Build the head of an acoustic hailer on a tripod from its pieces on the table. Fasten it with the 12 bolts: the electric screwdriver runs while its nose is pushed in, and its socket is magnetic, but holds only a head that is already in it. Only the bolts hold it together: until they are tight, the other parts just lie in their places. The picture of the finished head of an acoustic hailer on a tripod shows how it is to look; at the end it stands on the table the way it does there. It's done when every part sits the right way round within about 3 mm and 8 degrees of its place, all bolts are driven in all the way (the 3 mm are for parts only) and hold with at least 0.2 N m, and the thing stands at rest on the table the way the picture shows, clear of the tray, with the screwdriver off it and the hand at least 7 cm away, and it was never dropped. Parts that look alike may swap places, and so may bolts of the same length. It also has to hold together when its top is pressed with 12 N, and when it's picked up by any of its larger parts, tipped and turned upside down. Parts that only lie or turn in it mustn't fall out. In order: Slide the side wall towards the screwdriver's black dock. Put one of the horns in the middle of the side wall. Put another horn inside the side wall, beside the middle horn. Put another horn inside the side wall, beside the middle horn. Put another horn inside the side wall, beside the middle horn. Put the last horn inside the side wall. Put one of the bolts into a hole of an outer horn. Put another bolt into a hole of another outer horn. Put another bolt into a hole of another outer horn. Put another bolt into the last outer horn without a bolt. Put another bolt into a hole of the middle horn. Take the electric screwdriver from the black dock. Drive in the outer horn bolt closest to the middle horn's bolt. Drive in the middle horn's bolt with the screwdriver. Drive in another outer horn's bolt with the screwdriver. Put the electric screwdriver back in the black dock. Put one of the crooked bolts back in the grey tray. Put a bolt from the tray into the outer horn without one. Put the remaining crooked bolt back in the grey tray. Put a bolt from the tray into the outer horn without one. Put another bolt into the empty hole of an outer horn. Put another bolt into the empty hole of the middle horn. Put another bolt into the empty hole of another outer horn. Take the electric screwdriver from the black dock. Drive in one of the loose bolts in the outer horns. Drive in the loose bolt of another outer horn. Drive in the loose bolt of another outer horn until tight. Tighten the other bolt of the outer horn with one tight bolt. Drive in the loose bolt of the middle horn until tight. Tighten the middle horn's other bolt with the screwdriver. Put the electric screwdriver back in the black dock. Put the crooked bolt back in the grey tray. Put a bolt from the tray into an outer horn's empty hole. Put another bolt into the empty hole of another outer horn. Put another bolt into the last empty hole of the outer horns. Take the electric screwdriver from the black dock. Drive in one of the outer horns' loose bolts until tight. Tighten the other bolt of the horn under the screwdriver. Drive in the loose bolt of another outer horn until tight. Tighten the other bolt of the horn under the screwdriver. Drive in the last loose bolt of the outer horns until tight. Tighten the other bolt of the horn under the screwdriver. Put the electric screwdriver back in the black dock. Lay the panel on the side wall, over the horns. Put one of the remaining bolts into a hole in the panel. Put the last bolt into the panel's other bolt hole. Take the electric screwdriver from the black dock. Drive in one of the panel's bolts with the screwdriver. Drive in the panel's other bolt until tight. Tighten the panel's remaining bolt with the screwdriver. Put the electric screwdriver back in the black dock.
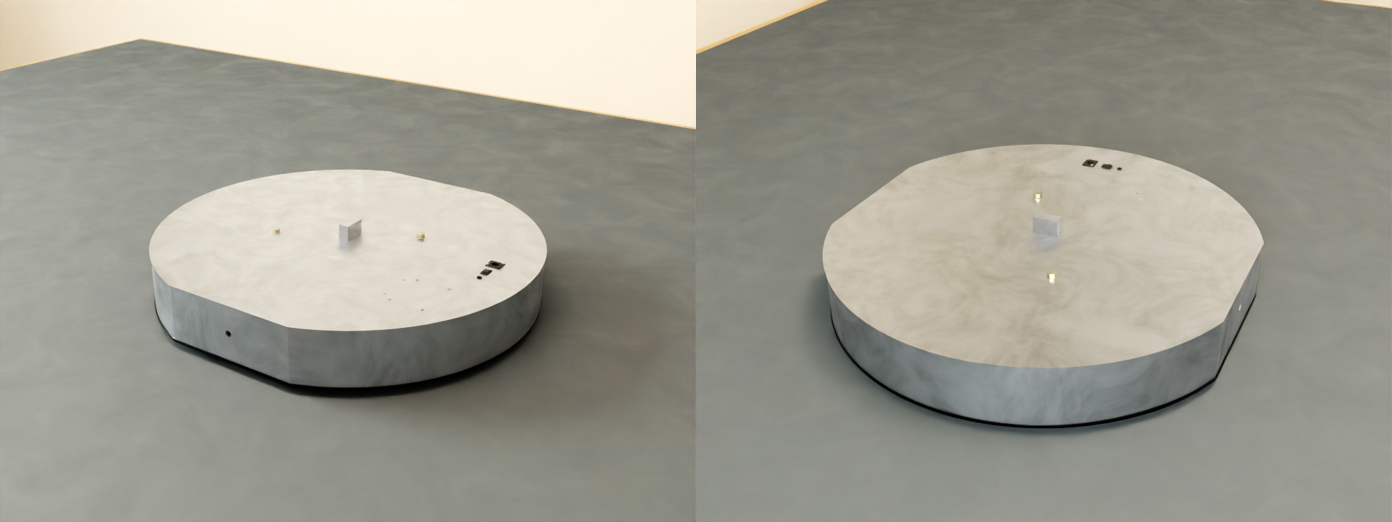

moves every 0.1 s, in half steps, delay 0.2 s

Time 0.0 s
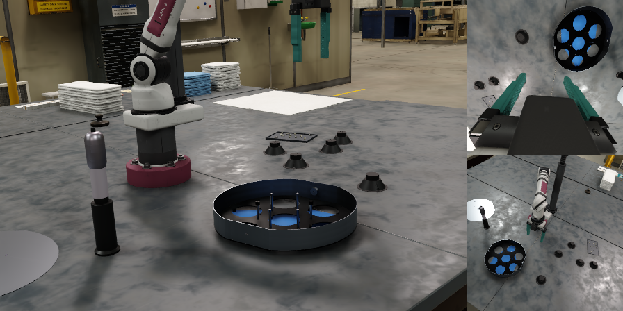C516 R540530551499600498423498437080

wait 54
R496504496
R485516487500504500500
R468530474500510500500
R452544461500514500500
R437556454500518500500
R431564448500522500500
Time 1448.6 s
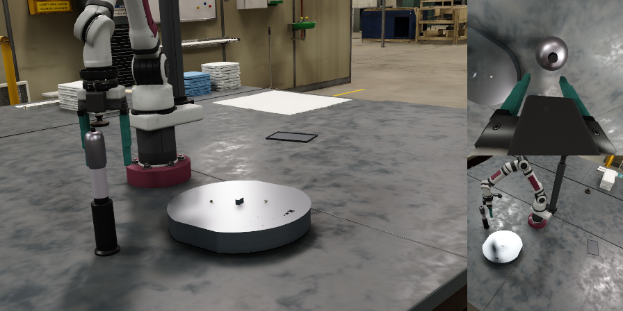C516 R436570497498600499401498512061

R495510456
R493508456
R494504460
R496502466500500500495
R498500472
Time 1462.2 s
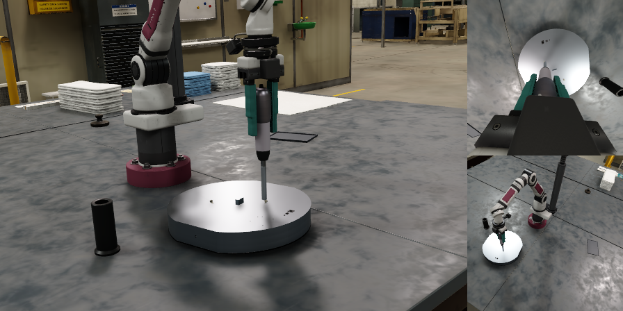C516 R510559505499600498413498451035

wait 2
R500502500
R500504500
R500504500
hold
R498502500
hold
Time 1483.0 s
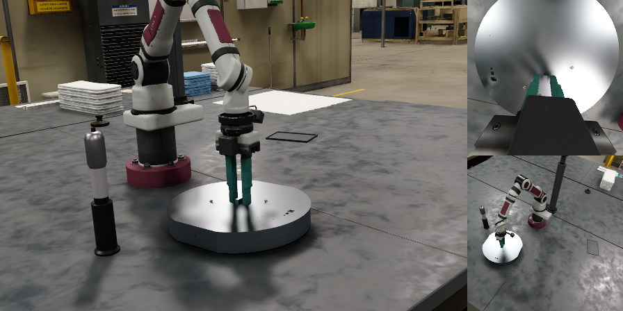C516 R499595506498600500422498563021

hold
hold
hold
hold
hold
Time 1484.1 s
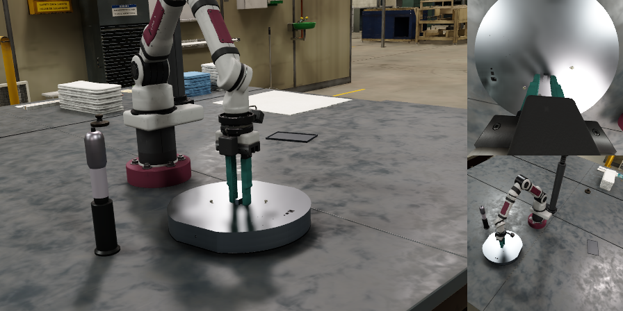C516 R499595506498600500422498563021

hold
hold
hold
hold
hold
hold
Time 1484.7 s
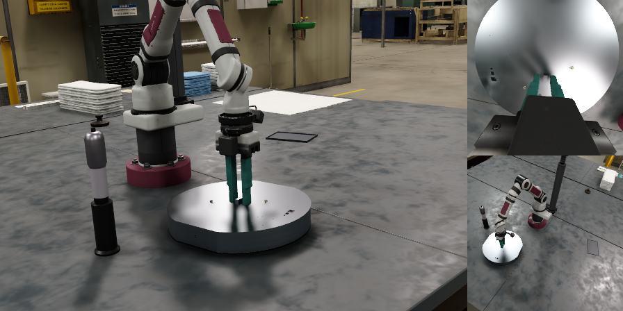C516 R499595506498600500422498563021

hold
R500502500500500500497
hold
hold
R500502500498500500497
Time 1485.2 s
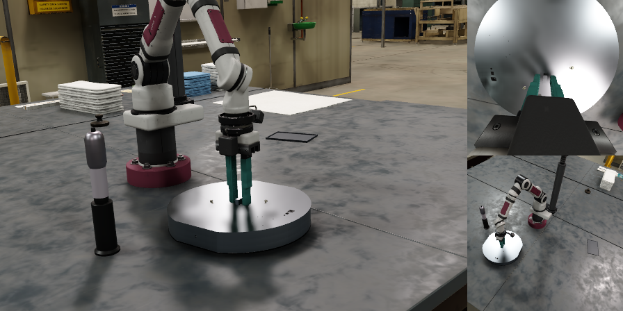C516 R499595506498600500422498563018

hold
R500502500500500500497
hold
R502502498500500500497
hold
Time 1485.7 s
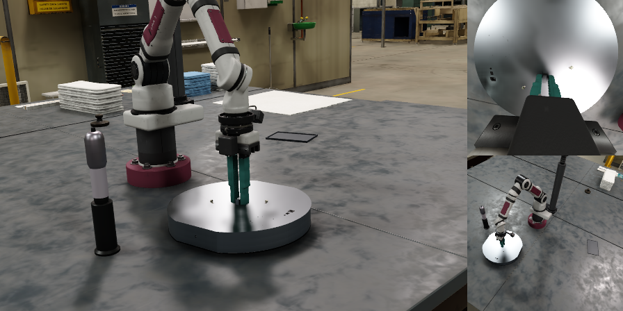C516 R499595506498600500422498563013

R500502500500500500497
R500502500
hold
hold
hold
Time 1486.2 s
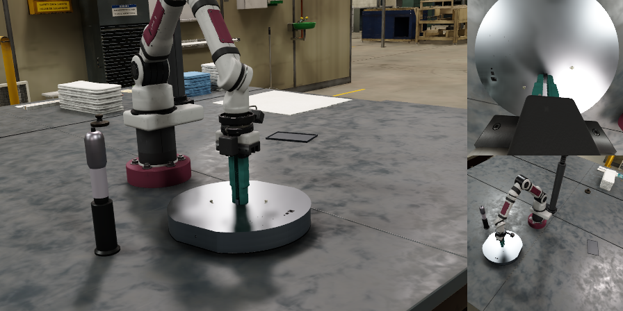C516 R499595506498600500422498563007

hold
hold
hold
hold
hold
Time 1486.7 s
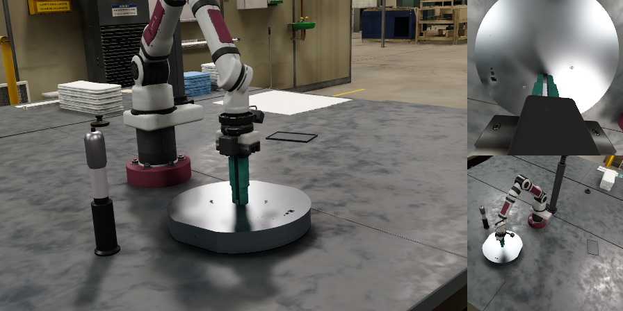C516 R499595506498600500422498563007

hold
hold
hold
hold
hold
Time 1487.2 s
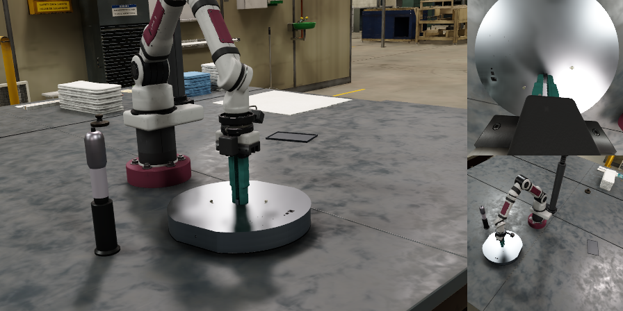C516 R499595506498600500422498563007

hold
hold
hold
R498502500500500498500
hold
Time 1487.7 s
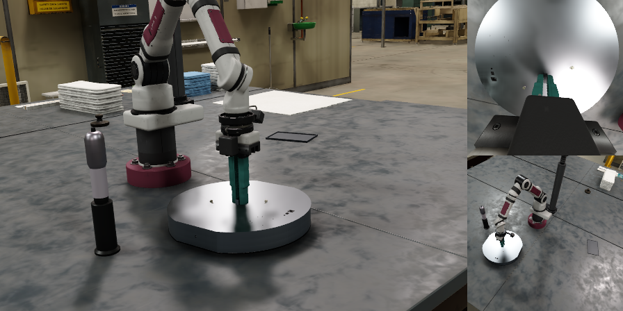C516 R499595506498600500422498563007

hold
hold
hold
hold
hold
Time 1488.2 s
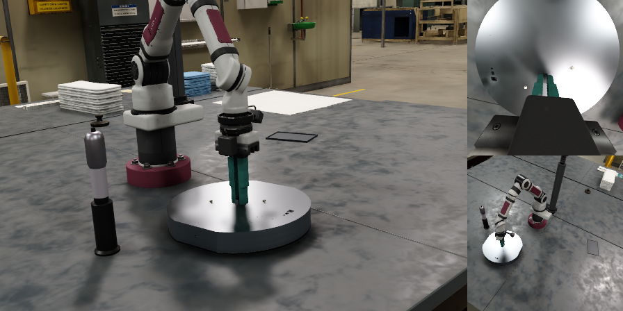C516 R499595506499600500422499563007

hold
hold
hold
hold
hold
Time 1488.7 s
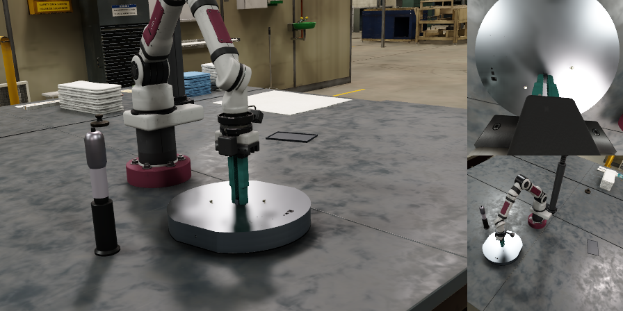C516 R499595506499600500422499563007

hold
hold
hold
hold
hold
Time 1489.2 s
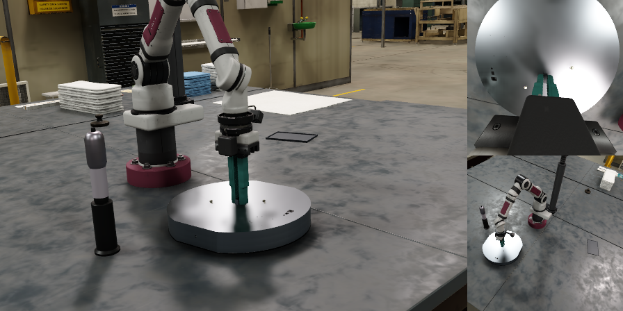C516 R499595506499600500422499563007

hold
hold
hold
hold
hold
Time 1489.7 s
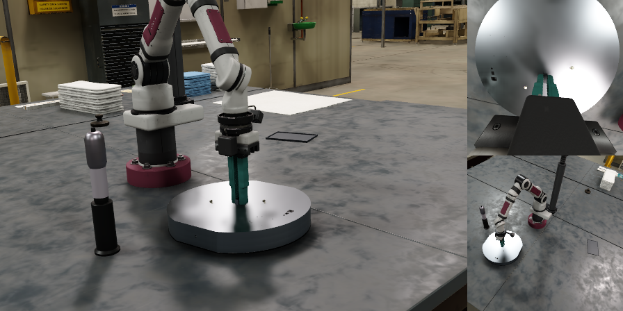C516 R499595506499600500422499562007

hold
hold
hold
hold
hold
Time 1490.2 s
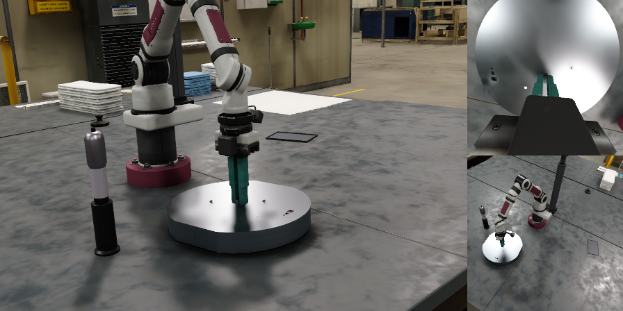C516 R499595506499600500422499562007

hold
hold
hold
hold
R498502500500500500514
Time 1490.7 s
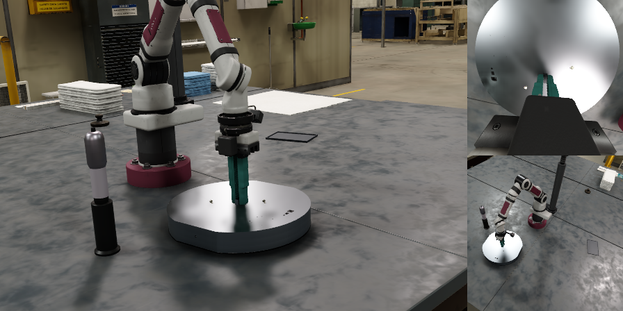C516 R499595506499600500422499562007

hold
hold
hold
hold
hold
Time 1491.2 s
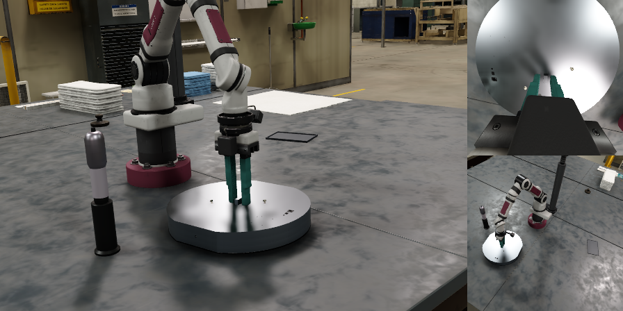C516 R498595506499600500422499563021

hold
hold
hold
hold
hold
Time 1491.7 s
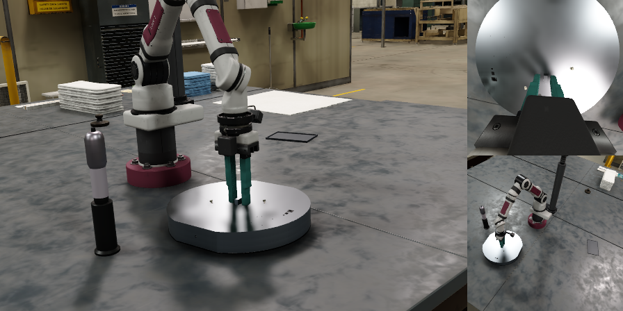C516 R498595506499600500422499563021

hold
hold
hold
hold
hold
